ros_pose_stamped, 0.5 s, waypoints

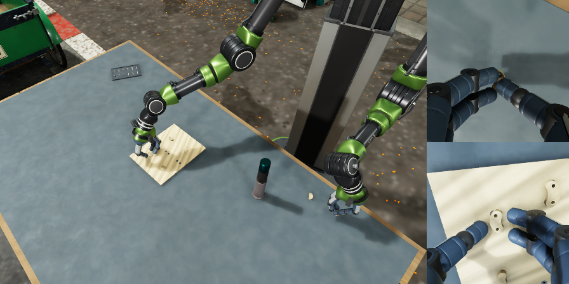R 561 -580 27, 0 0 -100, -95 31 0, 19, tips 0 -19 146, 12 18 147, -12 18 147. L 495 155 42, 2 -1 -100, 5 100 -1, 0, tips 0 7 144, 12 -8 145, -12 -7 145. Base. Camera 1097 -28 992, -56 -28 -78, -44 90 0
right_pose: {position: {x: 0.5608, y: -0.5802, z: 0.0266}, orientation: {x: 0.589, y: -0.808, z: 0.001, w: 0.000}}
right_gripper: {position: 0.0191}
right_thumb: {thumb_x: 0.0000, thumb_y: -0.0187, thumb_z: 0.1456}
right_index: {index_x: 0.0115, index_y: 0.0175, index_z: 0.1469}
right_middle: {middle_x: -0.0115, middle_y: 0.0175, middle_z: 0.1465}
left_pose: {position: {x: 0.4946, y: 0.1554, z: 0.0416}, orientation: {x: 0.025, y: 1.000, z: -0.006, w: 0.010}}
left_gripper: {position: 0.0000}
left_thumb: {thumb_x: 0.0000, thumb_y: 0.0075, thumb_z: 0.1439}
left_index: {index_x: 0.0115, index_y: -0.0076, index_z: 0.1454}
left_middle: {middle_x: -0.0115, middle_y: -0.0074, middle_z: 0.1453}
base: {forward: 0.0000, left: 0.0000, turn_left: 0.000}

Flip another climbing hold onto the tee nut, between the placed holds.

right_pose: {position: {x: 0.5606, y: -0.5803, z: 0.0266}, orientation: {x: 0.589, y: -0.808, z: 0.002, w: 0.000}}
right_gripper: {position: 0.0195}
right_thumb: {thumb_x: 0.0000, thumb_y: -0.0189, thumb_z: 0.1460}
right_index: {index_x: 0.0115, index_y: 0.0177, index_z: 0.1468}
right_middle: {middle_x: -0.0115, middle_y: 0.0175, middle_z: 0.1469}
left_pose: {position: {x: 0.5021, y: 0.1389, z: 0.0935}, orientation: {x: -0.192, y: 0.954, z: -0.160, w: 0.165}}
left_thumb: {thumb_x: 0.0000, thumb_y: 0.0033, thumb_z: 0.1423}
left_index: {index_x: 0.0115, index_y: -0.0039, index_z: 0.1436}
left_middle: {middle_x: -0.0115, middle_y: -0.0037, middle_z: 0.1436}
base: {forward: 0.0000, left: 0.0001, turn_left: 0.000}
